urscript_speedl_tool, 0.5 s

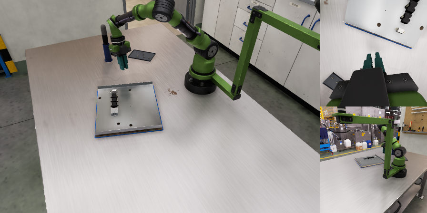R -182 662 1031, 13 98 -17, -78 -1 -63, 12. Camera 752, 0 67 74, 100 0 0

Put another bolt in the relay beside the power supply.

speedl(in_tool([-0.128, -0.149, -0.034, -0.41, 0.56, 1.03]), a=5)
rq_move(223)
